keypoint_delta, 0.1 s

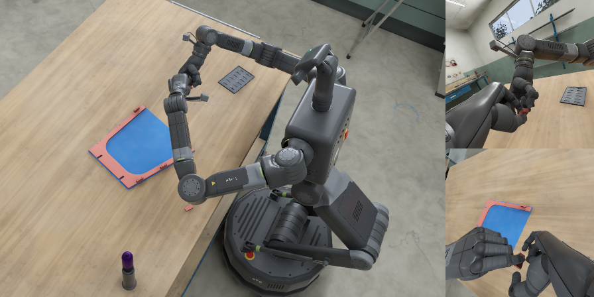R 45 1466 1340, 16 42 -89, -70 69 20, 29, tips 16 17 107, 16 77 107, 6 44 73, -10 41 63, -21 40 57. L 39 1455 1342, 24 83 50, 19 47 -86, 0, tips 15 -39 125, 17 -56 126, 7 -45 63, -10 -43 56, -22 -42 51. Base. Camera 1631, 10 80 59, 99 -12 0

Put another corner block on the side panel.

R500500500500500500500500500t500499501i500500500m500500502r500499503l500500502 L500500500t502487495i501511496m500500500r500500500l500500501 B500500500
